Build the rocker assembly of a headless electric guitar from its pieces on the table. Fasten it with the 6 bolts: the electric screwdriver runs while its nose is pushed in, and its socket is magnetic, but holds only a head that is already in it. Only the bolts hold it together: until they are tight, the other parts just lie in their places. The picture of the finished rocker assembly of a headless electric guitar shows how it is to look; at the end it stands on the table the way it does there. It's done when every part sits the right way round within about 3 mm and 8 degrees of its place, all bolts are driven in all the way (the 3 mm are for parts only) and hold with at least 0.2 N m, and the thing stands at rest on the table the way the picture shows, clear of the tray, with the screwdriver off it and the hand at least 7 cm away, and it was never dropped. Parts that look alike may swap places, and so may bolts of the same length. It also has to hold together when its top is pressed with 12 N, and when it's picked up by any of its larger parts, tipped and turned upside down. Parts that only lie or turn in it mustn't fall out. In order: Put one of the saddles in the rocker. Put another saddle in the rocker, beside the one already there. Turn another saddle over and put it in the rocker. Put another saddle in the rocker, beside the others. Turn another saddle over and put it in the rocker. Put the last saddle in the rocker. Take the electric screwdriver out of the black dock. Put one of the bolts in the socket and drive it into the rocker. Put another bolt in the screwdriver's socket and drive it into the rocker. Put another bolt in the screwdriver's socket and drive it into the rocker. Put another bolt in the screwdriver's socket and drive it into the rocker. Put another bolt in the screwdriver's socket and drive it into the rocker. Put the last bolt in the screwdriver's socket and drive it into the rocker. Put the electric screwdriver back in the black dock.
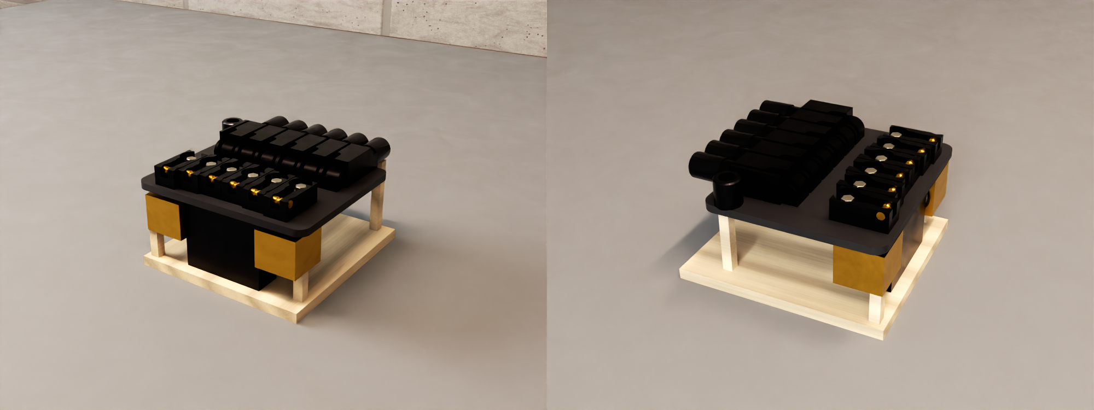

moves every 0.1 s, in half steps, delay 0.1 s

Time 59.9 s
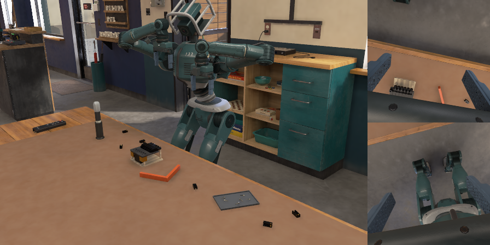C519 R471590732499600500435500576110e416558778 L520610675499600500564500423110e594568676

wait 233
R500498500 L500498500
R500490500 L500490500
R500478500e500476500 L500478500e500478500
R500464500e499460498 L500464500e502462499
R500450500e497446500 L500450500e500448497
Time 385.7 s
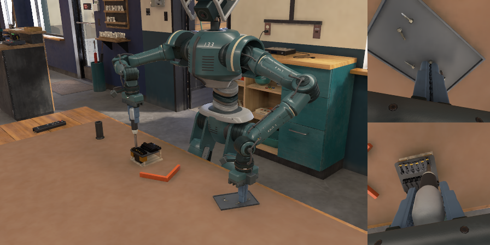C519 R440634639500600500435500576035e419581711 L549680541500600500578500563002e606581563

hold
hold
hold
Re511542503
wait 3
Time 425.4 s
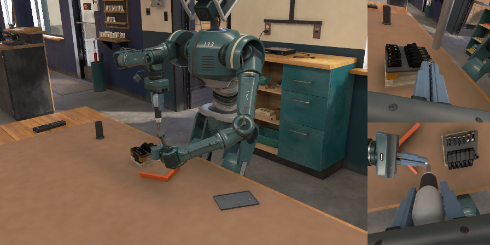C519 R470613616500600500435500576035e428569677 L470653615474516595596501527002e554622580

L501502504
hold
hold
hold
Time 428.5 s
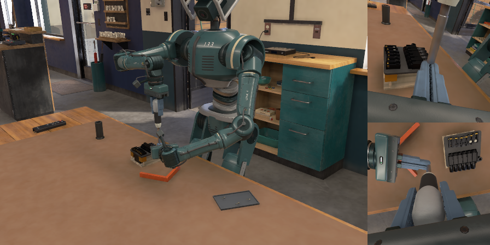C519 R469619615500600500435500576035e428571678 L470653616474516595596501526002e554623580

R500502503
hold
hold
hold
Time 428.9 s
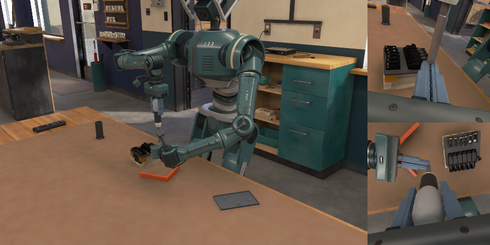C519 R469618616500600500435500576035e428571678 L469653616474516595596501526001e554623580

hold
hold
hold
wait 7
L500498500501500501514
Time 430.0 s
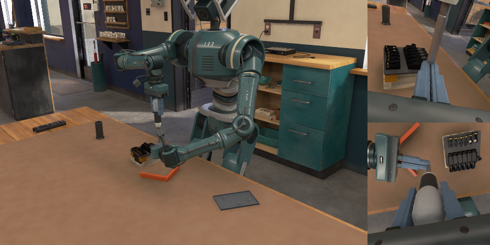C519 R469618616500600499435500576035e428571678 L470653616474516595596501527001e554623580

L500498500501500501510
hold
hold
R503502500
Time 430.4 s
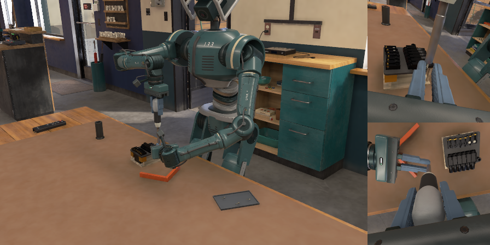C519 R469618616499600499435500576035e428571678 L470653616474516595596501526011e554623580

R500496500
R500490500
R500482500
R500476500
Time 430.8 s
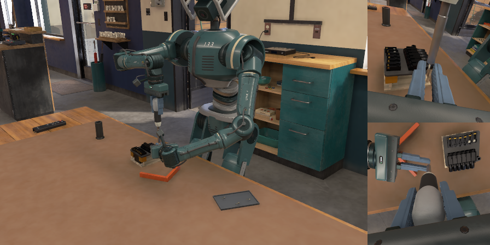C519 R469617616500600500435500576035e428571678 L469652616474515595596501526011e554623580

R499478499
R499486499
hold
hold
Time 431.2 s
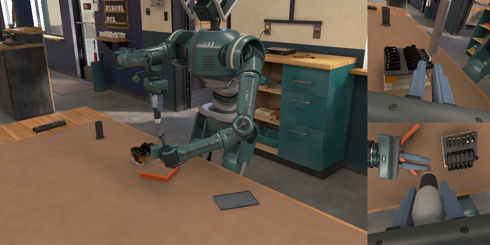C519 R469614616500600500435500576035e428569678 L469653616474515595596501526011e554623580

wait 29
R499498501 L500500497
R496498504 L502498493
R491498508 L507496483497500500500
R484500512 L514498471493502504500
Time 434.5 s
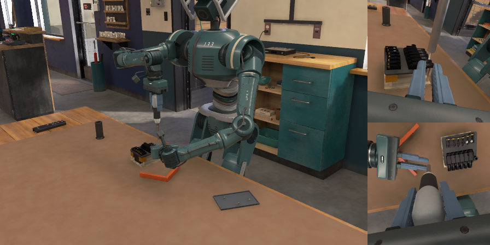C519 R468614616500600500435500576035e427569678 L470652615474516595596501527011e554623580

R477502516 L522502464484504509500
R474506518 L530506462478504514500e528480472
R471506521 L536510462472506517500
R472504523 L540514461469508520500
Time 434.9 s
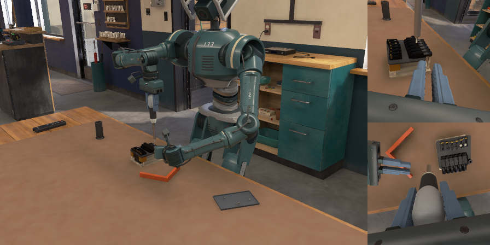C519 R463615620500600500435500576035e425569683 L475653608474526593596512523011e558620576

R471502521 L537514461468510521500
R468502521 L539516459466512520500
R468502521 L538516458468512518500
R466502522 L536518459468514518500
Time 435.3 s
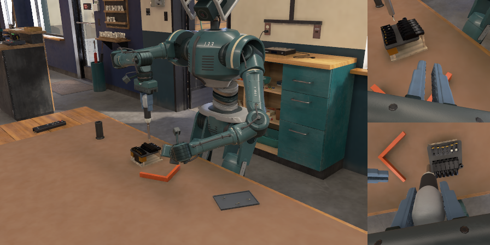C519 R457616624500600500435500576035e422570689 L483656600476544587595530511011e566615571

R468504521 L535516458468516518500
R469504520 L536516459468516515500
R472504520 L539514457468516515500
R473502521 L540512455470518514500
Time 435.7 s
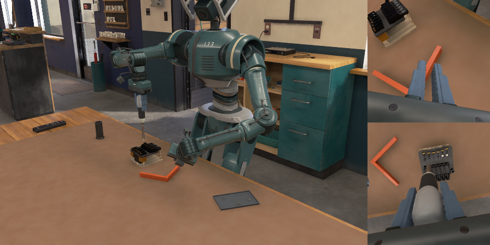C519 R450617629500600500435500576035e420571696 L491660591478560577590542492011e573611567

R478504520 L540512455470520514500
R479508516 L540514458468522513500
R484512512 L539514459470522511500
R491518508e498500513 L536514457470522511500
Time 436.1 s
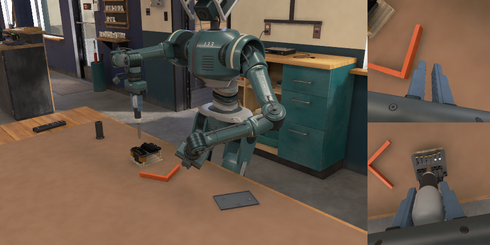C519 R445619632500600500435500576035e419572702 L500663582482575564583547469011e579607565

R496520504 L535512455470524511500
R499520501 L538512455470524508500
R497520500 L539512454471524507500
R499520499 L539510457471526507500
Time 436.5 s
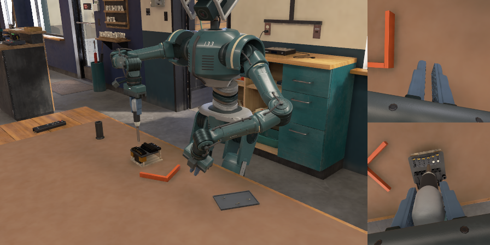C519 R444623633500600500435500576035e419573704 L508666572486586549572543445011e585602563

R500516500 L538510458471526504500
R503512500 L539510457471526504500
R503508500 L539510457473528503500
R503508500 L538512455472528501500
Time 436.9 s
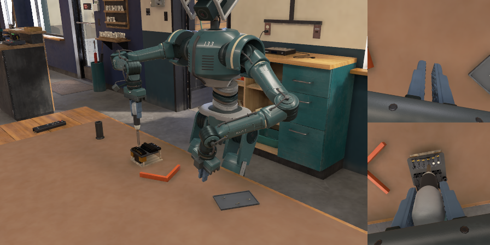C519 R444627633500600500435500576035e419574704 L516668563490594533557532425011e590597562

L538512455473528500500
R499502501 L540512455472528499500
L540512458473528497500
L540512461475528496500
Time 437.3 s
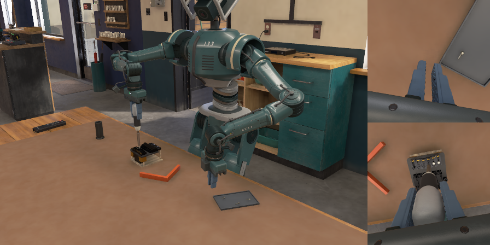C519 R444628633500600500435500576035e419575704 L524671554495599514540515410011e595593562

L534514466479524498500
L527520473485518498500
L515520481490510498500
L506516489496504498500
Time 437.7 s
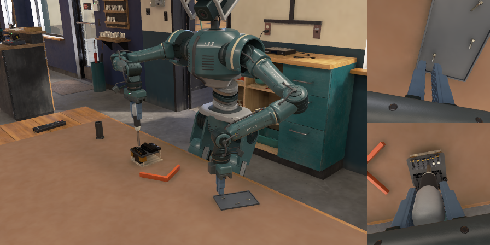C519 R444628633500600500435500576035e419575704 L531675547499600501525502403011e598590562

L502510496
hold
hold
hold
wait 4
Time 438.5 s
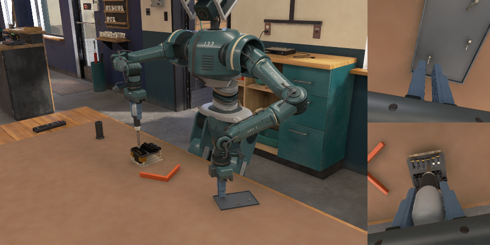C519 R444628633500600500435500576035e419575704 L531676546499600500524501403011e598591562

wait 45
R501500499
R501502499
R500506500
R500508500
R501508501
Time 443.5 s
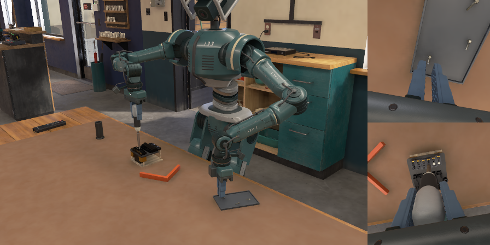C519 R444629633500600500435500576035e419576704 L531676546499600500524501403011e598591562

R501506501
R501506501
R500508500
R500508500
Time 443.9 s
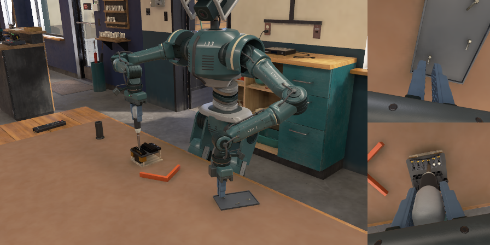C519 R445631633500600500435500576035e419577704 L531676546499600500524501403011e598591562

R500506500
R499504501
hold
R500498500
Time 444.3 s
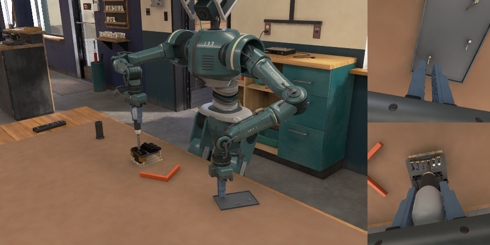C519 R445632633500600500435500576035e419577704 L532676546499600500524501403011e597591562

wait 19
R500500500
R500504500
R500508500
R500510500
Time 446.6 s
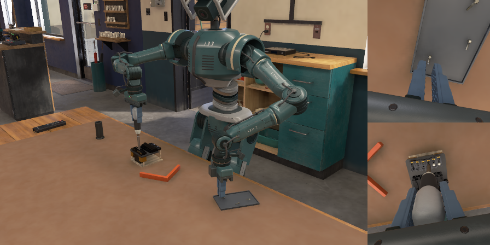C519 R445632633500600500435500576035e420577704 L531676546499600500524501403011e597591562

hold
R500508500
hold
R500508500
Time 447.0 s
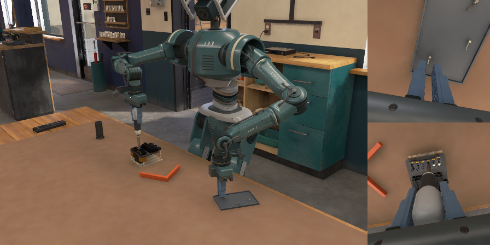C519 R445633633500600500435500576035e420578704 L532676546499600500524501403011e597591562

hold
hold
hold
Re506530503
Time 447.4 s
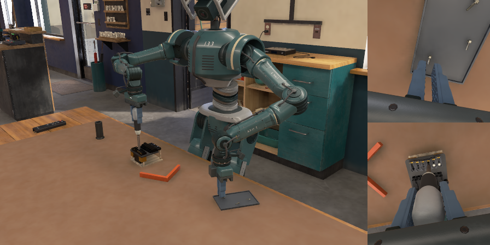C519 R445633633500600500435500576035e420578704 L532676546499600500524501403011e597591562

R500508500
L500502500
R500508500 L500504500
L501508499
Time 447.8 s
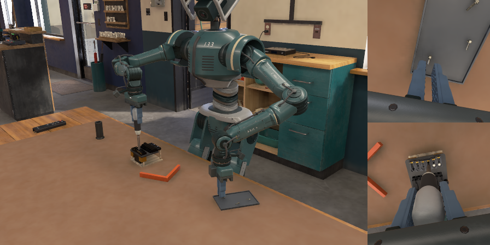C519 R445633633500600500435500576035e420581704 L531676546499600500524501403011e598592562

L501510499
R500508500 L500512500
R500510500 L499512501
L499512499
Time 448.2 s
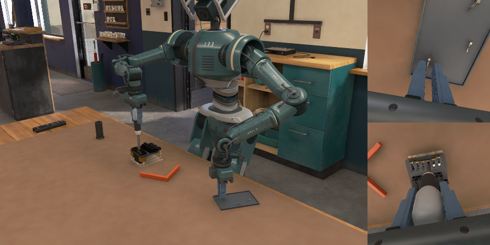C519 R445633633500600500435500576035e420581704 L532678546499600500524501403011e597592562

L500510497
L501508499
L500508500
L500500500
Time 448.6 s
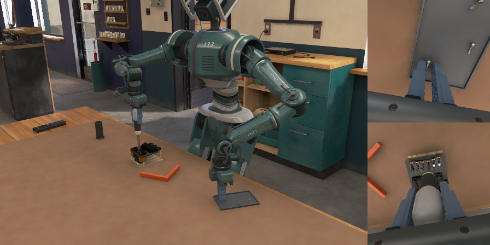C519 R445634633500600500435500576035e420581704 L532680546499600500524501403011e597593563

R500510500
hold
hold
hold
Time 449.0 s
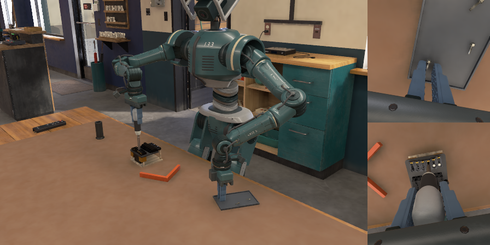C519 R445634633499600500435500576035e420581704 L532680546499600500524501403011e597593563

hold
hold
hold
R500510500 L500500500500500500489
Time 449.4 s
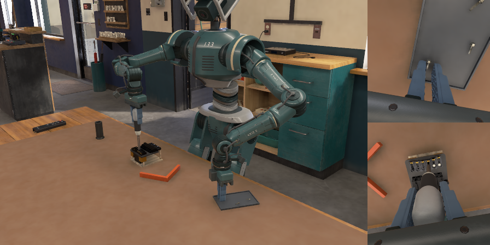C519 R445634633499600500435500576035e420581704 L532680546499600500524501403011e597593563

hold
hold
hold
hold
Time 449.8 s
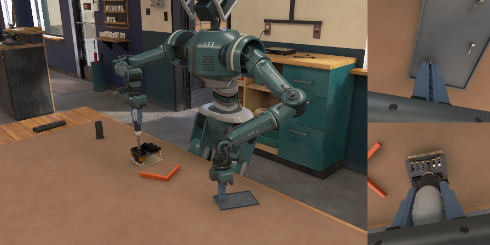C519 R445634633499600500435500576035e420582704 L532680546499600500524501403002e597593563

hold
R500510500
hold
hold
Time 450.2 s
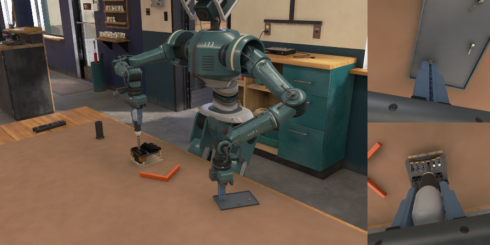C519 R445634633499600500435500576035e420582704 L532680546499600500524501403002e597593563

hold
hold
hold
R500510500
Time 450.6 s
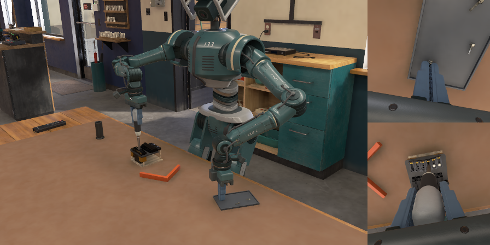C519 R445634633499600500435500576035e420582704 L532680546499600500524501403002e597593563

hold
hold
hold
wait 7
Re510536502
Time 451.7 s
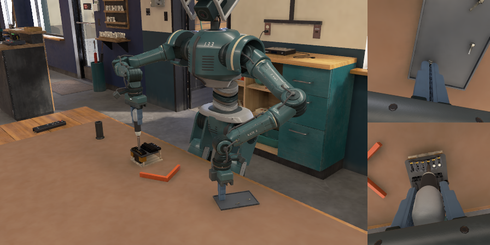C519 R445634633499600500435500576035e420582704 L532680546499600500524501403002e597593563

hold
hold
hold
hold
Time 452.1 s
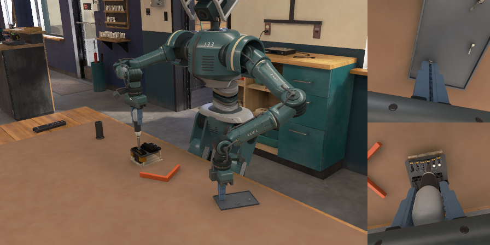C519 R445634633499600500435500576035e422586704 L532680546499600500524501403002e597593563

hold
hold
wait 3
R497506500 L499494501
R497504500 L498486504
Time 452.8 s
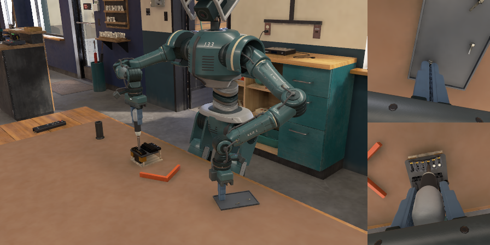C519 R445634633499600500435500576035e422586704 L532680546499600500524501403002e597593563

R497498500 L495478507503496500500
R500492500 L488476514508490500500
R500486500 L478476523514484504500
R500478500 L470480532520480504500
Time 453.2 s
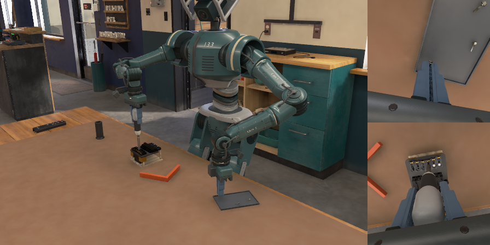C519 R444633633500600500435500576035e421585705 L530676548498600504529504404002e597592562

R501472499 L468486539522476504500
R503476497 L465490542524472503500
R506478497 L464490543525472501500
R510480496 L461488543527472500500
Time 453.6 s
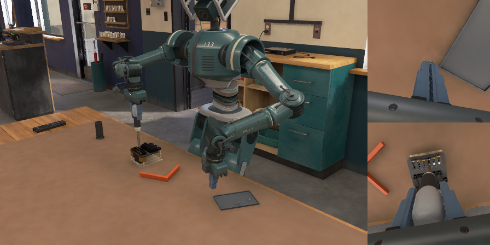C519 R445628633500600500435500576035e421584704 L523673557494598520546520413002e595594562

R516482491 L461486543528472499500
R519482485 L461486543528474499500
R521482484 L464486541527474497500
R521482484 L464488538527474497500
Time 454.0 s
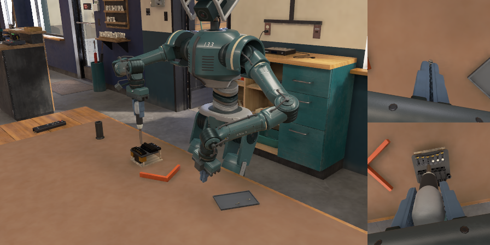C519 R448625631500600500435500576035e421582701 L515669566489592537562536430002e590599563

R521484484e503486476 L464488541527474494500
R521484484e501474477 L464488543529476493500
R521484484e500470476 L462486542529476493500
R522484483 L461486541529476490500
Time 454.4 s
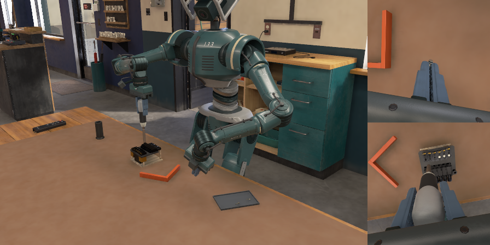C519 R452621627500600500435500576035e422579696 L507666574485583553575545451002e586603564

R522484483 L458486540529478490500
R523482484 L458486540529480490500
R525484486 L463490539530480489500
R525486486 L464490538529480487500e468514510
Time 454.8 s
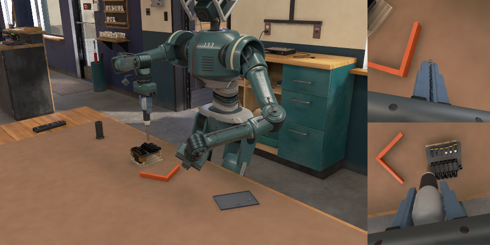C519 R457618624500600500435500576035e423576690 L498663583481572567584547474002e579608565

R522486483 L463488539530480486500
R521484481e505474476 L461486541530482486500
R522484483e505466476 L461484541530484486500
R521482484 L461484538529484484500
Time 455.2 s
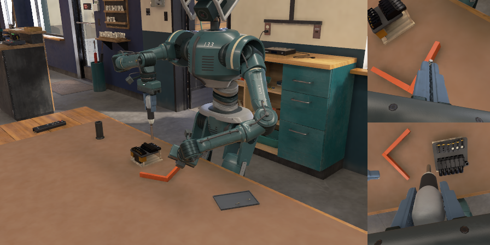C519 R462616620500600500435500576035e424574685 L490661591478557579591541496002e573612568

R522480486 L464486538531486483500
R522482486 L465488539532486482500
R521484484 L465486539532488482500
R516488485 L465486539531490480500
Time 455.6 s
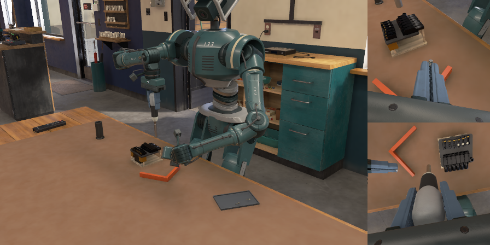C519 R467612617500600500435500576035e426570680 L482657599475541588595527514002e566616571

R513492488 L465486539531490480500
R512498492 L465488539529492482500
R507506496 L468490539528494483500
R504510499 L471490540523494487500
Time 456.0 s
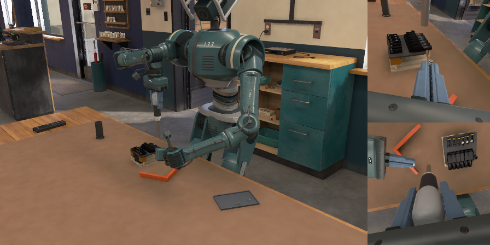C519 R469611615500600500435500576035e428569677 L474655607475524594597510524002e558620576

R500510500 L478494539516496491500
R499508501 L486496532509498495500
R499506501 L492498524
L496498514
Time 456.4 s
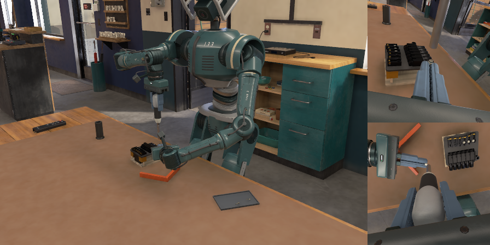C519 R469614615500600500435500576035e428570677 L470653614474516595596501526002e554623580

L500500506500500500500
L500500500
hold
hold
hold
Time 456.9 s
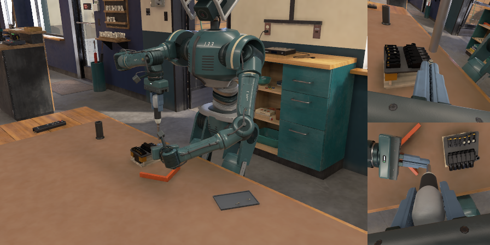C519 R469614615500600500435500576035e428570677 L470653615474516595596501527002e554623581

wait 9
R500500500
R500502500
R501508499
R503512500
R503514500
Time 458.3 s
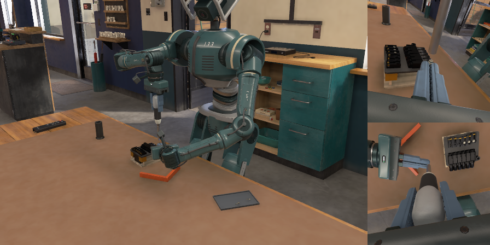C519 R469615615500600500435500576035e428571677 L470653615474516595596501527002e554623581

R501512499
R500510500
R499508501
R500508503
